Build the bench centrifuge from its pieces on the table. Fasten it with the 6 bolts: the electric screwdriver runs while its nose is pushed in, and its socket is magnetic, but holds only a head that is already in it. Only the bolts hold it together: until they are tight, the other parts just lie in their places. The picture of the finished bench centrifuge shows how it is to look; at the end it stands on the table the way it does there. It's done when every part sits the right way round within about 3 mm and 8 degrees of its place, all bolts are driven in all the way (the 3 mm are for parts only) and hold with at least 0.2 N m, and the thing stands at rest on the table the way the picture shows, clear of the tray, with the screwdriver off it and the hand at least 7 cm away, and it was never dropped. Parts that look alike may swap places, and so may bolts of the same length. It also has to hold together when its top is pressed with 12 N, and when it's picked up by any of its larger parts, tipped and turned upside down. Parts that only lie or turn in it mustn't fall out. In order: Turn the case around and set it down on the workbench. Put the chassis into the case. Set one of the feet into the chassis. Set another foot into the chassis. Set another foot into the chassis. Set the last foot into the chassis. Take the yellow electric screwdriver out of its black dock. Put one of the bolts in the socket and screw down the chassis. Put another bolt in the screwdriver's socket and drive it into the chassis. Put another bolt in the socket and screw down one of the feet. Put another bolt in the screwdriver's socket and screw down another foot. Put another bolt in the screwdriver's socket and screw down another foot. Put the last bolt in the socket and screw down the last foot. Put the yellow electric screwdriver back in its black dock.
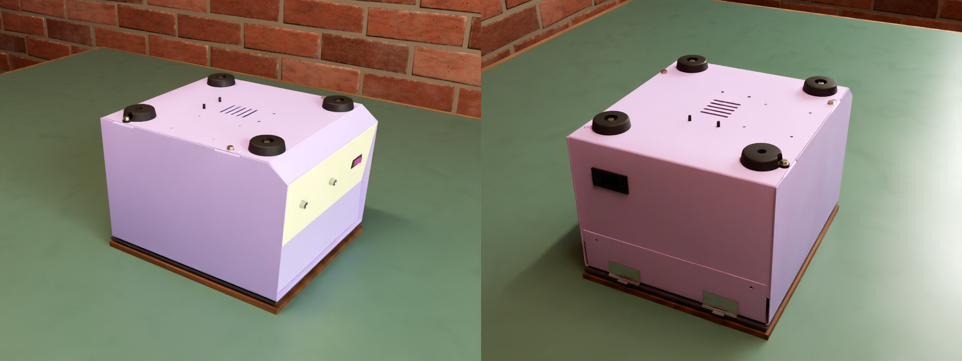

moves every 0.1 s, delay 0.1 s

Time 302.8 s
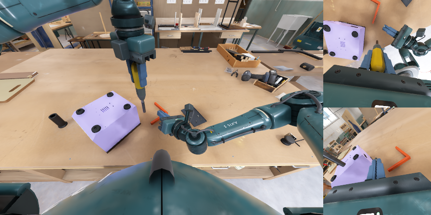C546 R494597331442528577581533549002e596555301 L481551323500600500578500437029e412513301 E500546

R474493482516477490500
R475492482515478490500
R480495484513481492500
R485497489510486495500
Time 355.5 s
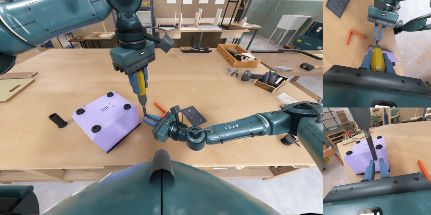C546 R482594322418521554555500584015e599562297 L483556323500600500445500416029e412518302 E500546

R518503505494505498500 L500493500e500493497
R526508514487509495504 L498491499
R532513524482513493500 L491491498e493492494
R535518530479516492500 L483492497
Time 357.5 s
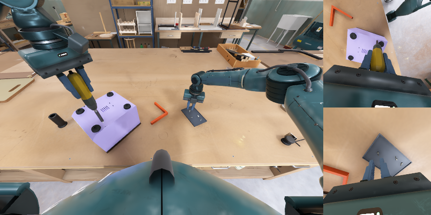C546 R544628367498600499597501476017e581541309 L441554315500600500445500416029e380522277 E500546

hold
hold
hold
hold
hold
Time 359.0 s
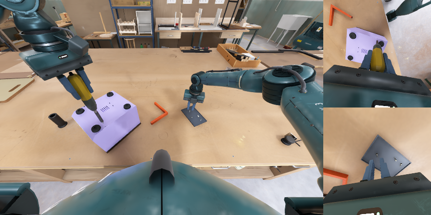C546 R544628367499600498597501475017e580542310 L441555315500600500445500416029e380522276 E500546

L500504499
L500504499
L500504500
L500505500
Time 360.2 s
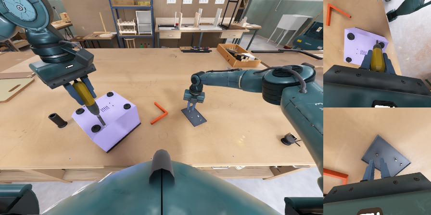C546 R544628367499600498597501475017e580542310 L441561315500600500445500416029e379525276 E500546

L500499500
hold
hold
hold
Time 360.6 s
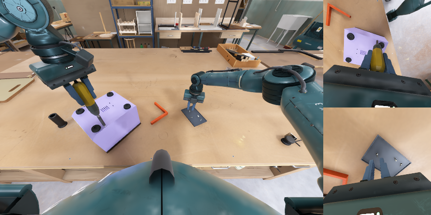C546 R544628367499600498597501475017e580542310 L441561315500600500445500416029e379525276 E500546

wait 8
L498500500
L497500500
L500500499
L503500499
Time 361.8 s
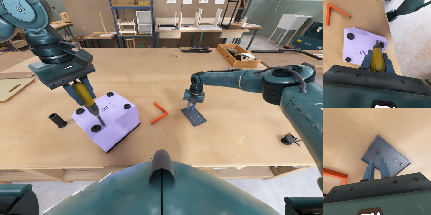C546 R544628367499600498597501475017e580542310 L440561315500600500446500416029e378525275 E500546

L502501501
L500501502
L498500500
L498500498
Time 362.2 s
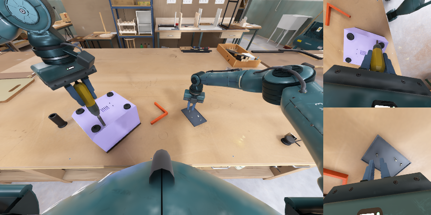C546 R544628367499600498597501475017e580542310 L441562315500600500445500416029e379525276 E500546

L501500499
L503501501
L502501501
L499500500
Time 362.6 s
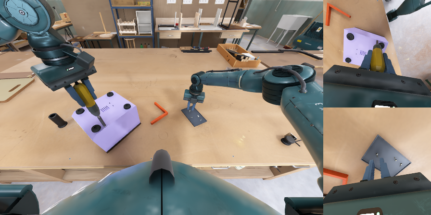C546 R544628367499600498597501475017e580542310 L441562315500600500445500416029e379525276 E500546

L499500500
hold
L500500500
hold
hold
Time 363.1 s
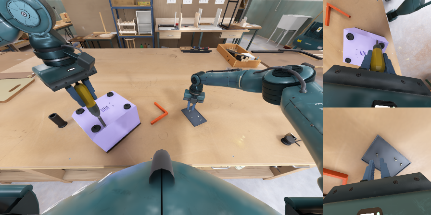C546 R544628367499600498597501475017e580542310 L441562315500600500445500416029e379526276 E500546

hold
Le503531512
L500501500
L499502501
L500503500e498496497
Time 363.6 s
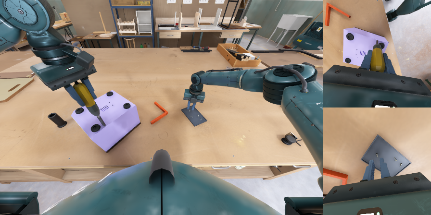C546 R544627367499600498597501475017e580542309 L441562315500600500445500416029e379532279 E500546

L500505500
L500505500
hold
L500504500
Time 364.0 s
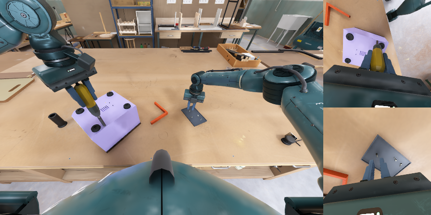C546 R544628367499600498597501475017e580542310 L441563315500600500446500416029e379532278 E500546

hold
hold
L500504500
hold
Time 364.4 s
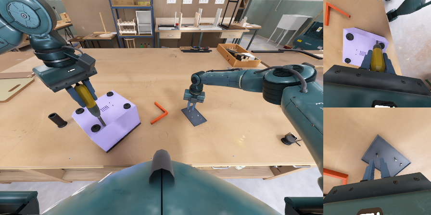C546 R544628367499600498597501475017e580542310 L441563315500600500446500416029e379532278 E500546

hold
hold
hold
hold
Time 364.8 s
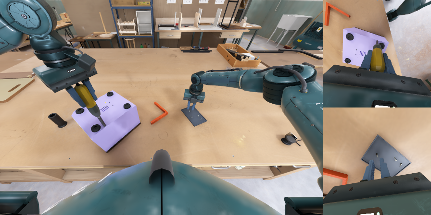C546 R544628367499600498597501475017e580542310 L441563315500600500446500416029e379532278 E500546

L500504500
hold
hold
hold
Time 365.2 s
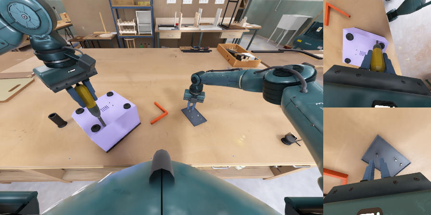C546 R544628367499600498597501475017e580542310 L441563315500600500446500416029e379532278 E500546

L500504500
hold
L499504501
L499504501500500500500e498498497
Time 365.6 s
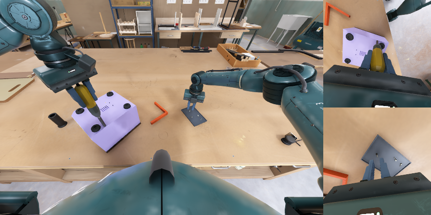C546 R544628367499600498597501475017e580542310 L441563315500600500446500416029e379532278 E500546

L500504500
L500504500
hold
hold
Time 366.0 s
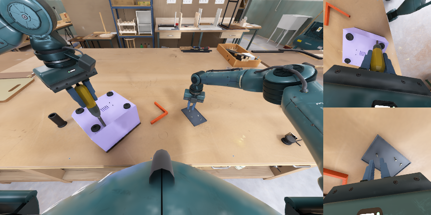C546 R544627367499600498597501475017e580542310 L441563315500600500446500416029e379531278 E500546

hold
hold
hold
L499504500
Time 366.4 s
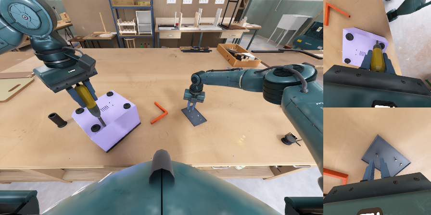C546 R544627367499600498597501475017e580542310 L441563315500600500446500416029e379531278 E500546

hold
L500504500
hold
hold
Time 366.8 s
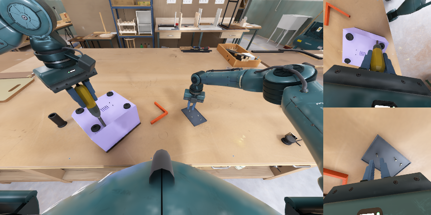C546 R544627367499600499597501475017e580542310 L441563315500600500446500416029e379531278 E500546

hold
L500504500
hold
L499505500
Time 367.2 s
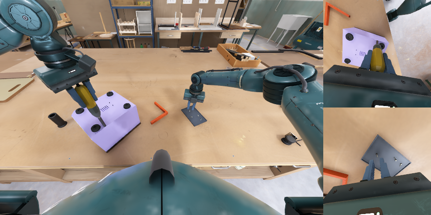C546 R544627367499600498597501475017e580542310 L441564315500600500446500416029e379531278 E500546

hold
L500504500
L500504500
hold
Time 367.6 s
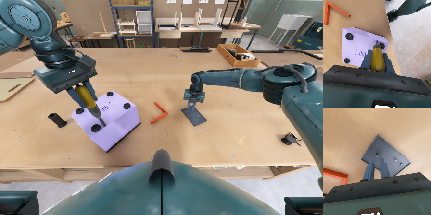C546 R544627367499600499597501475017e580542310 L441564315500600500446500416029e379532278 E500546

hold
hold
hold
hold
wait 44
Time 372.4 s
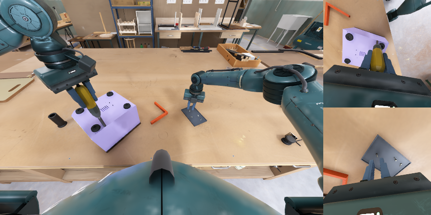C546 R544627367499600498597501475017e580542310 L441564315500600500446500416029e379531278 E500546

hold
hold
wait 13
R500502500500501500503
R500507500500502500500
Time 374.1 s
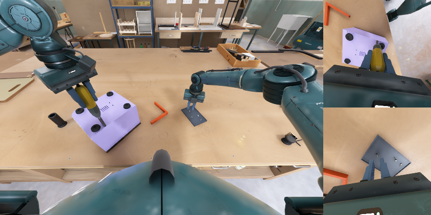C546 R544627367499600498597501475017e580542310 L441564315500600500446500416029e379531278 E500546

R500512500500504500491
R500515500500504500500
R500514500500504500500
R500511500
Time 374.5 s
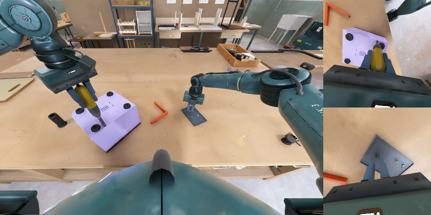C546 R544632367499600499596501470011e579544310 L441564315500600500446500416029e379531278 E500546

R500507500
R499505500
R499504500
R500502500
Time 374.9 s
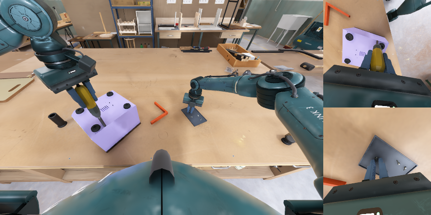C546 R544635367498600499595501468011e579547310 L441564315500600500446500416029e379531278 E500546

hold
R500501500500500500489
hold
hold
hold
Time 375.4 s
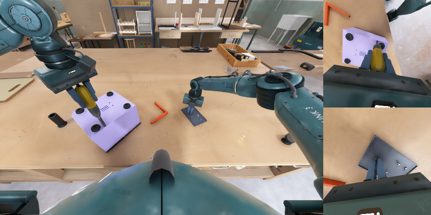C546 R544635367499600499595501468003e579547310 L441564315500600500446500416029e379532278 E500546

hold
hold
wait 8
R500500500
R500494500 L500502501
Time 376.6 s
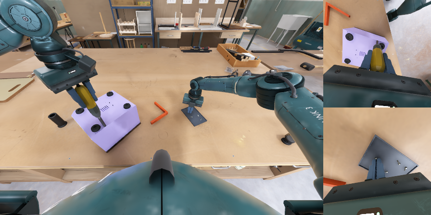C546 R544635367498600499595501469002e579547310 L441564315500600500446500416029e379531278 E500546

R498486500501499500500e503487500 L500498500
R494476499505496501500 L500488500e501489499
R490471496510492503500 L501479499500499500500e502482499
R485469491515488505500 L504473500500496500500e505479501
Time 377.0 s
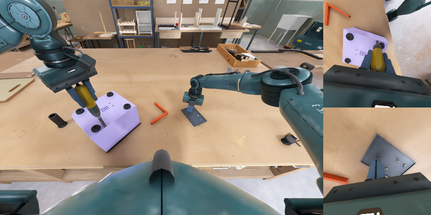C546 R543630367498600502596502471002e581542309 L441562315500600500446500416029e379530277 E500546

R479468488519485507500 L509476501501491500500e507478503
R474474483520484507500 L515485503501482500500
R470477479520484507500e523487486 L521492504500475500500
R467480477520484507500e522498487 L524497504500472500500
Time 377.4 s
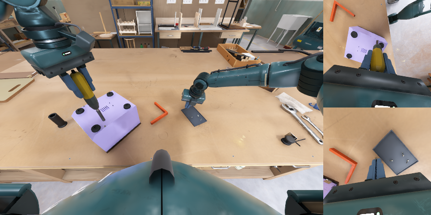C546 R535618362487596526599516494002e593530304 L444553315500600501459501409029e382522279 E500546

R465479478520484508500 L526497505500471500500
R464481477520484507500 L526497504500471500500
R465484476520484507500 L525498505500471500500e518487513
R465484476521484507500 L524497505500471500500
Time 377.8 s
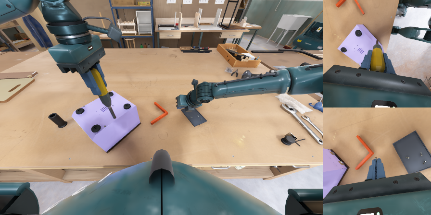C546 R520609352468582547595523523002e600530299 L454552317499600500500500400029e389517286 E500546

R465483476521484508500 L524497505500471500500
R464483475521484507500 L524497505500470500500
R464483473521484507500 L524497505501470499500
R464484472521484507500 L524498504501472499500e519487507
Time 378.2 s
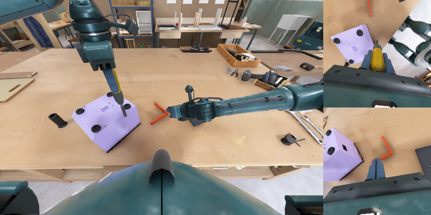C546 R506603341448561559583522551002e604541298 L464551319499600500542500409029e397513291 E500546

R464485472521484507500 L524498505500474500500
R464486473521484507500 L525497505500478500500
R466487474520484507500 L526498505500484500500
R472489478516487506500 L521498504500492500500
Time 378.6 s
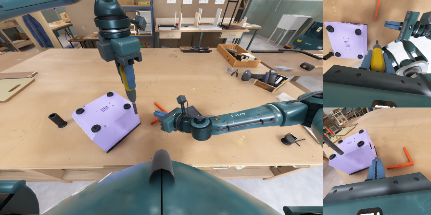C546 R490596329429537560567510574002e602554297 L475551321499600500573501432029e406508295 E500546

R480491483512490504500 L515499502
R489495490507495502500 L508499501
hold
hold
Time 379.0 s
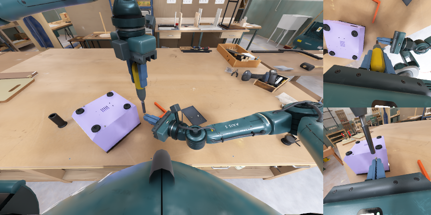C546 R481593322419521554555500583002e599561297 L481550322499600500578501437029e413506298 E500546

R500500501
hold
hold
hold
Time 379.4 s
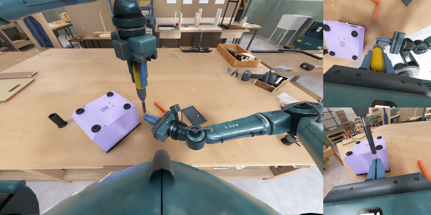C546 R481593322419521554555500583002e599562297 L481550322499600500578501437029e412506298 E500546

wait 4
L500500500
L499501500
L499503500
L500504500
L500504500
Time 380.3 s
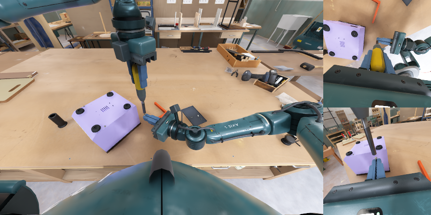C546 R481593322419521554555500583002e599562297 L481552322499600500578501437029e412507298 E500546

L499504501
L499503501
L499502500
L500501499
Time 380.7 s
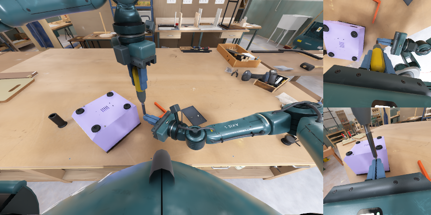C546 R481593322419521554555500583002e599562297 L481553323499600500578501437029e412508298 E500546

L500501499
L500501500
L500502500
L500502500
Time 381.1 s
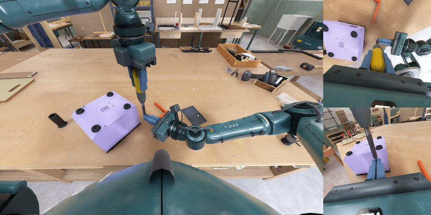C546 R481593322419521554555500583002e599562297 L481554323499600500578501437029e411508298 E500546

L500502500
R500499500 L500499500
hold
hold
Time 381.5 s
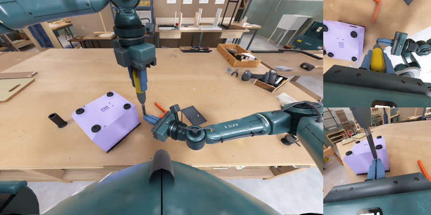C546 R481593322419521554555500583002e599562297 L481554323499600500578500437029e411509298 E500546

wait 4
L500500501
hold
L499500500
L498500499
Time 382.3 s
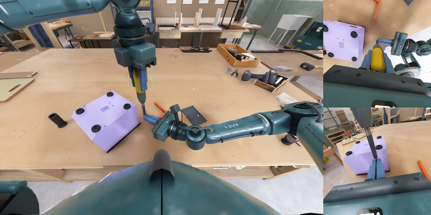C546 R481593322419521554555500583002e599562297 L481555323499600500578500437029e412509298 E500546

L499500498
L501500498
L503500499
L503500501
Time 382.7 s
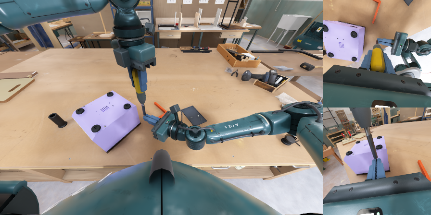C546 R481593322419521554555500583002e599562297 L481555323499600501578501437029e411509298 E500546

L500500502
L498500502
L496500500
L497500498
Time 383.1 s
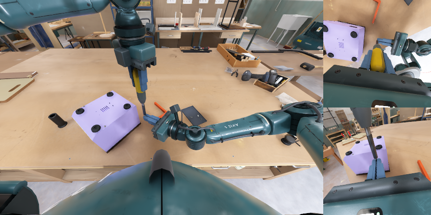C546 R481593322419521554555500583002e599562297 L481555323500600500578500437029e412509298 E500546

L500500496
L502500496
L502500499
L500500502
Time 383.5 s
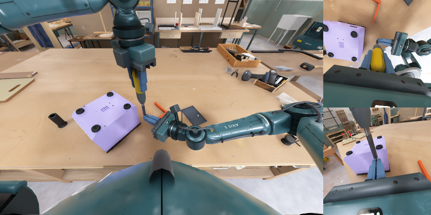C546 R481593322418521554555500584002e599562297 L481555322499600501578501437029e411509298 E500546

hold
hold
hold
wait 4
L500500500500510500500
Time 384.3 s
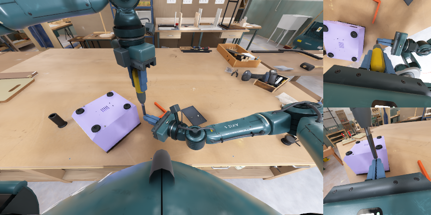C546 R481593322419521554555500583002e599562297 L481555323500600500578501437029e411509298 E500546

L500500500500530500500
L500500500500545500500e500509504
L500500500500549500500
L500500499500550500500
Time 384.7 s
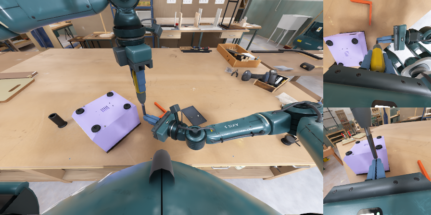C546 R481593322419522554555500583002e599562297 L481555323500600501549501413029e411511299 E500546

L500500499499550500500e501509504
L500500500499549500500
L500499500500549500500
L500499499500539500500e501506503
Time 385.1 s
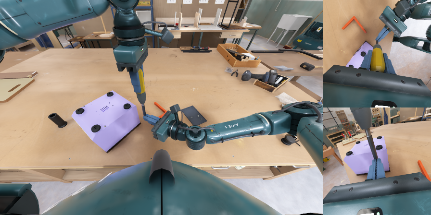C546 R481593322419521554555500583002e599562297 L482555323500600500478500402029e411515301 E500546

L500500499500519500500
L500501500499505500500
hold
hold
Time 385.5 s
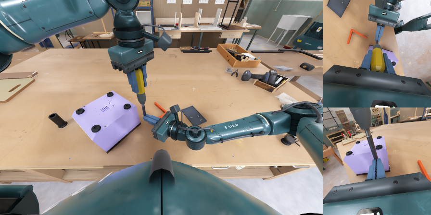C546 R481593322419521554555500583002e599562297 L482555323500600501446501416029e411518302 E500546

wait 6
L500500499
hold
hold
hold
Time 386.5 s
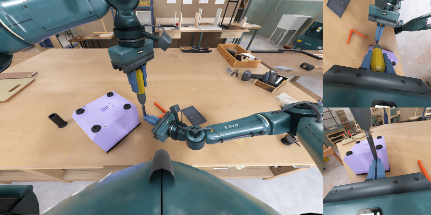C546 R481593322419521554555500583002e599562297 L482555323500600501446501416029e411518302 E500546

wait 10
R500500500500500500514
R500500500500500500513
hold
hold
hold
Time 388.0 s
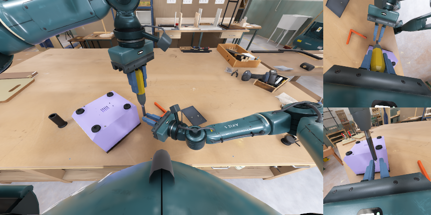C546 R481593322419521554555500583015e599562297 L482556323500600500446500416029e411518302 E500546

R503500498 L500498500
R506499496499501500500 L500497500
R513500498494505501500 L500495500
R518503504488510501500 L500494500
R522507511482514502500 L499492501
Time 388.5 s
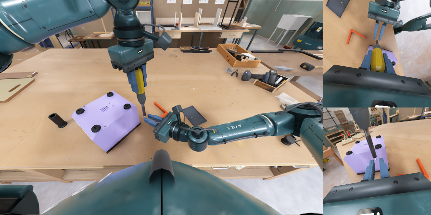C546 R484593321420523555558503582015e601561296 L482555323500600500446500416029e412517302 E500546

R523509514478517503500 L496491503e498490495
R524510516477520503500 L490492508e494487492
R524511515478521503504 L485495513
R524510515479521504500 L482498516
